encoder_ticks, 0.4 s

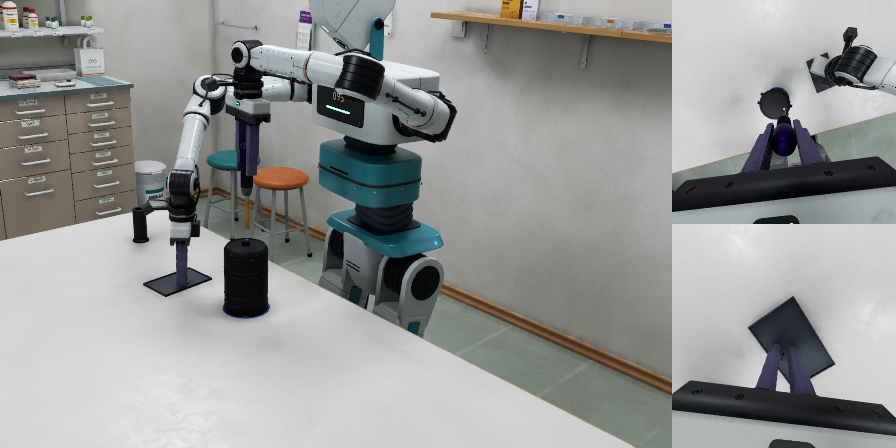R joints 89 17 -127 73 -81 53 82, 522 -139 17, 3 -2 -100, -47 -88 0, 16. L joints 114 18 -95 94 -68 91 -105, 422 29 344, 2 -1 -100, 0 -100 1, 35. Torso joints 404. Base. Camera 1179 1447 805, -55 -76 -35, -82 57 4
3056,2241,600,2877,1125,2656,2983,16,3342,2251,970,3118,1275,3081,859,35,404,0,0,2048

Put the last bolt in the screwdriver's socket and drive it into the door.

3062,2244,599,2885,1125,2657,2986,16,3352,2248,981,3105,1286,3098,855,0,401,0,0,2048
